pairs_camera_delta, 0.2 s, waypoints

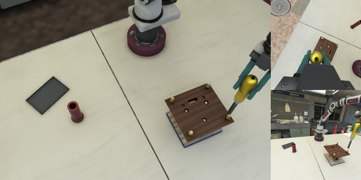R 299 0 782, -28 70 66, -71 -62 35, 34. Camera 1005, 0 -49 -87

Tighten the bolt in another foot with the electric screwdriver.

position x=+7 y=+2 z=+12 rotation rx=+0.0 ry=-0.2 rz=-0.9 grip=-34
